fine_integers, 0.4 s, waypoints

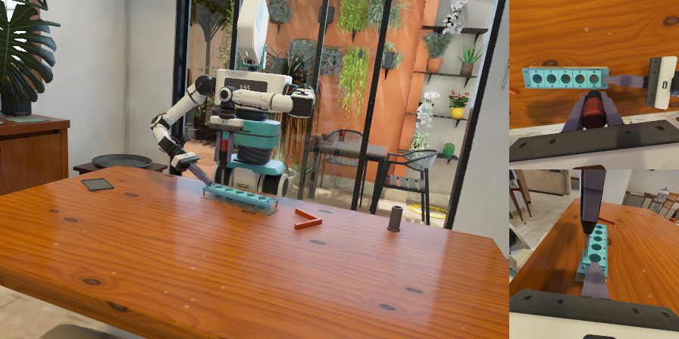R 355 -40 61, 8 87 -48, 100 -9 1, 0. L 334 10 171, -1 0 -100, 3 -100 0, 34. Base. Camera 1725 634 500, -92 -32 -23, -35 93 10
35537,-4025,6119,-16481,-15175,-9775,0,33410,981,17069,-31387,-465,107,3418,0,0,0

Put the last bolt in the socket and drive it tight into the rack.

35498,-4119,5732,-16555,-15233,-9675,272,33415,991,16798,-31431,-466,165,0,-4,1,1
